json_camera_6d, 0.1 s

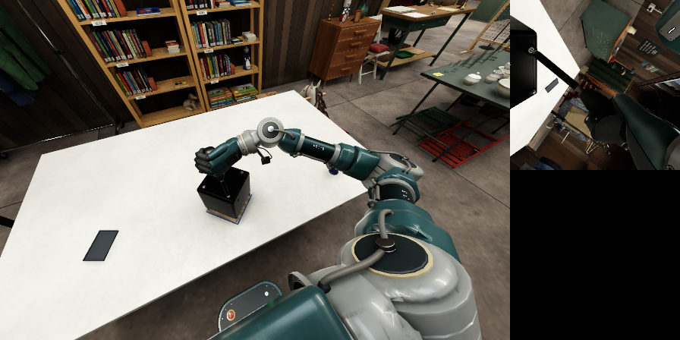R -168 -26 487, -92 -12 37, -30 83 -48, 0, tips 36 66 101, 19 35 72, 5 34 71, -9 29 68, -20 28 66. Base. Head -25 52. Camera 715, 0 -61 -79
{"arm": {"position": [-0.168, -0.026, 0.487], "rotation": [0.243, 0.551, 0.799, -0.299, 0.826, -0.478], "gripper": 0.000, "thumb": [0.036, 0.066, 0.101], "index": [0.019, 0.035, 0.072], "middle": [0.005, 0.034, 0.071], "ring": [-0.009, 0.029, 0.068], "little": [-0.020, 0.028, 0.066]}, "base": [0.000, 0.000, 0.000], "head": [-0.441, 0.909]}

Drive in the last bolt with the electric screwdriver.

{"arm": {"position": [-0.170, -0.026, 0.489], "rotation": [0.232, 0.546, 0.805, -0.299, 0.828, -0.475], "gripper": 0.000, "thumb": [0.033, 0.073, 0.098], "index": [0.021, 0.043, 0.055], "middle": [0.005, 0.044, 0.054], "ring": [-0.010, 0.042, 0.050], "little": [-0.022, 0.039, 0.047]}, "base": [0.000, 0.000, 0.000], "head": [-0.441, 0.909]}
